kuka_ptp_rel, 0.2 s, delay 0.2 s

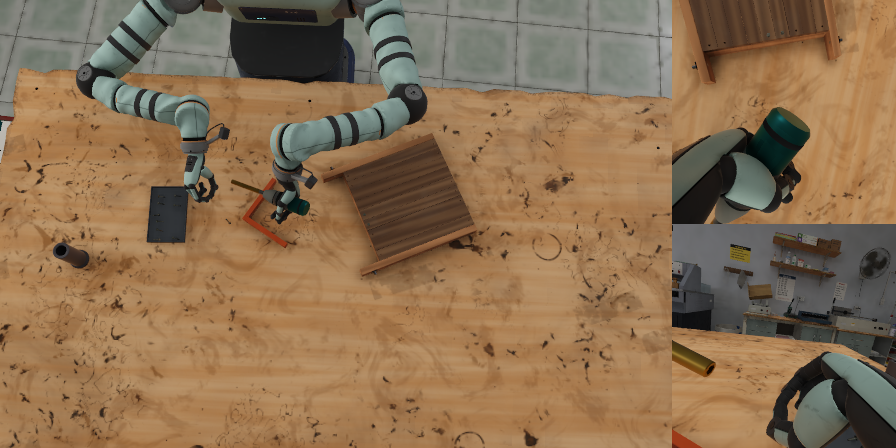R joints 74 62 -45 124 50 -93 141, 635 -135 102, 49 46 -74, 83 -49 25, 0, tips 15 33 90, 17 42 91, 5 37 58. L joints 109 45 -59 86 -139 101 2, 696 33 176, 81 -43 -39, 29 -28 91, 0, tips 15 -43 99, 20 -44 104, 4 -34 100. Torso joints 82. Base. Camera 1035 175 1466, -25 -1 -97, -5 100 1

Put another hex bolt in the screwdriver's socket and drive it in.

R: PTP_REL {A1 3.54, A2 -3.88, A3 -1.98, A4 -5.02, A5 7.81, A6 -8.03, A7 1.46}
R: GRIP(2.8)
R: SET_thumb({thumb_x -0.1, thumb_y -1.2, thumb_z 0.7})
R: SET_index({index_x -1.2, index_y 1.5, index_z -0.1})
L: PTP_REL {A1 2.15, A2 5.05, A3 1.82, A4 6.97, A5 2.47, A6 4.29, A7 1.02}
